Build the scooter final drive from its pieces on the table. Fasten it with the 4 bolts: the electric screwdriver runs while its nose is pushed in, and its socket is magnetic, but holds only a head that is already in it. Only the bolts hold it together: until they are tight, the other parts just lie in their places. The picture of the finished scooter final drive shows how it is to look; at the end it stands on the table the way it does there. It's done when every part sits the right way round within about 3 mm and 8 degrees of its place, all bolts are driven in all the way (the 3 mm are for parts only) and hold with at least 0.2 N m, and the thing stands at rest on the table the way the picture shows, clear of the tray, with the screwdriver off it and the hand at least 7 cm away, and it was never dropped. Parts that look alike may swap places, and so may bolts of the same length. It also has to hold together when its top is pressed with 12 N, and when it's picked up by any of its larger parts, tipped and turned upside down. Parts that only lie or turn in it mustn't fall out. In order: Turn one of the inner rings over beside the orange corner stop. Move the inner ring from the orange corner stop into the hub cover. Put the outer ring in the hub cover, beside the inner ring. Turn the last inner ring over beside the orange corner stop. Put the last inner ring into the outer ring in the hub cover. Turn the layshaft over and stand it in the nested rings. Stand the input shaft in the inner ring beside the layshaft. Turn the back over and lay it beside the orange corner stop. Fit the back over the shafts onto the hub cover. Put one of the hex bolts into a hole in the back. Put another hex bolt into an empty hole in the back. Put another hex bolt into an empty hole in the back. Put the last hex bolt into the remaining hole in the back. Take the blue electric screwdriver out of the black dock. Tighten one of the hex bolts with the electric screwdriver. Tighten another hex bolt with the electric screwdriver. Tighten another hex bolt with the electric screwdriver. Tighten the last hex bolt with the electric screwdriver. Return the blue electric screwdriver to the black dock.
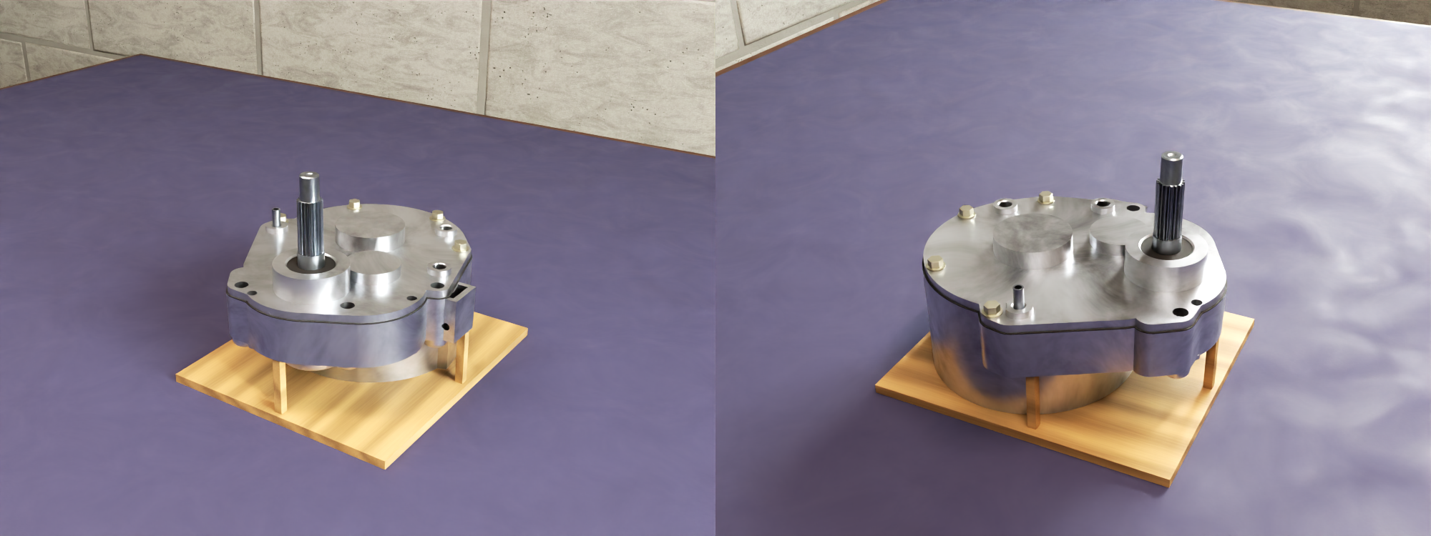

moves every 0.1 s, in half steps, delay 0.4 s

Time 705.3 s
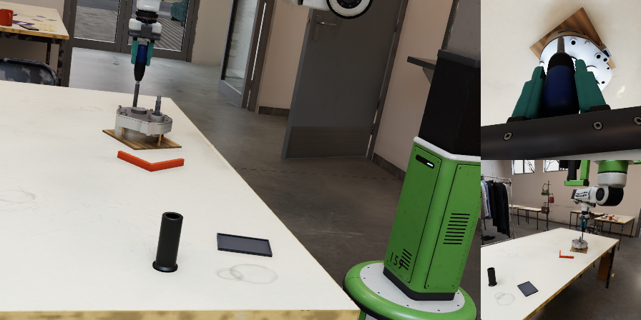C516 R435582775500600500597500524034e480505704

R502508499
hold
hold
hold
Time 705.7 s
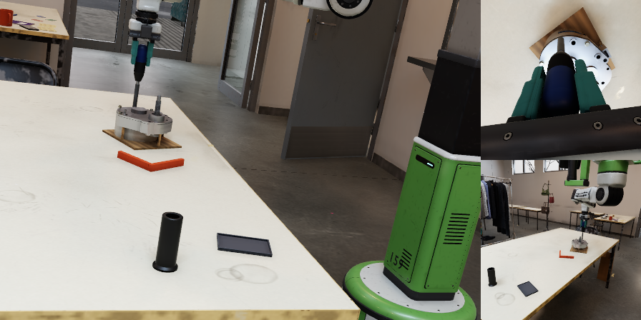C516 R435582775500600500597500525034e480505704

R502508499
hold
hold
hold
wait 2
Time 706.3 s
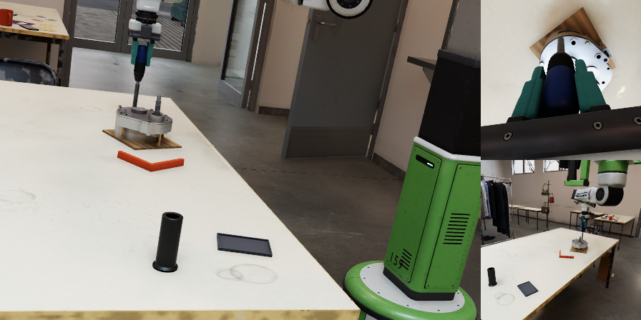C516 R435583775500600499597500524034e480505704

hold
hold
hold
hold
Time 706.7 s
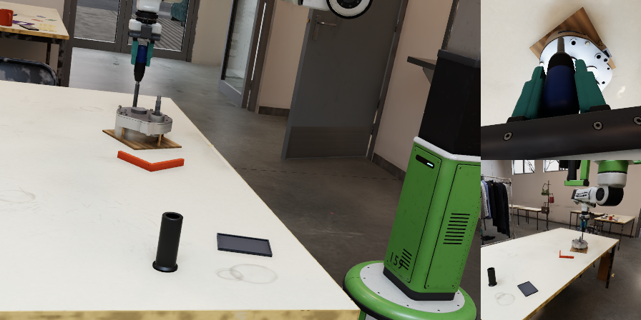C516 R435583775500600499597501524034e480505704

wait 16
R499504498
R499500498
R502494499
R502484499
R501476496
R493466483e495488481
R487470470
R480482460
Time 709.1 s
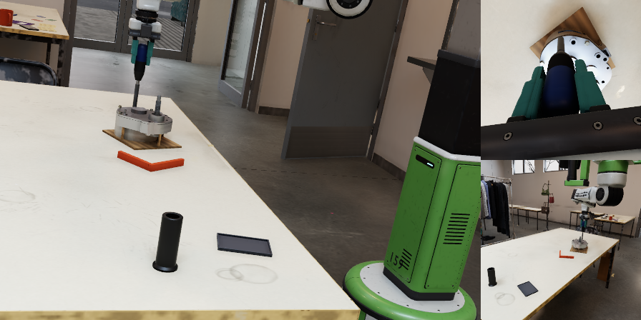C516 R435582775499600499597501524034e479504704

R481488455
R482496459
R488500472
R494500487
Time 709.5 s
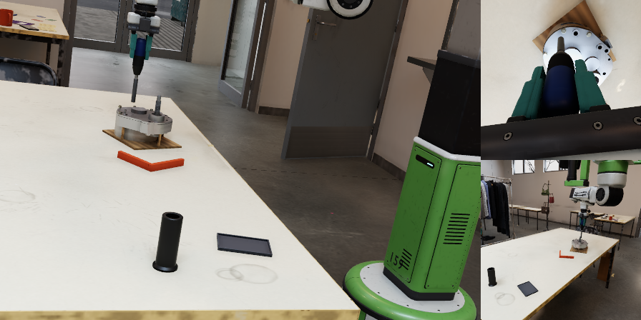C516 R433577771500600499597500524034e478503700

hold
hold
hold
hold
